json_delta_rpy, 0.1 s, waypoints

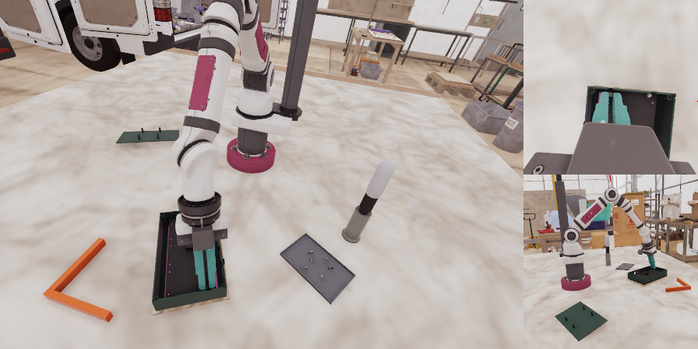R 487 45 812, 29 16 -94, 47 -88 0, 6. Camera 697 155 1258, -78 -12 -62, -23 97 10

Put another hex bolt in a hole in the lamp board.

{"arm": {"position": {"x": 1.9, "y": 0.5, "z": -6.0}, "rotation": {"roll": 0.0, "pitch": -0.1, "yaw": 0.0}, "grip": 0.00}}
